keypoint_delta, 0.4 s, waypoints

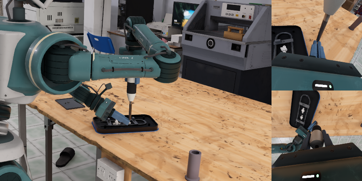R 10 358 1362, 1 100 1, 79 0 -61, 37. L -3 530 1364, 89 44 -14, -15 0 -99, 2. Base. Camera 592, 2 28 96, 100 -6 0

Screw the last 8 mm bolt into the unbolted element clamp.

R502499499534500482466500518 L500500500500499495501499504 B500500500
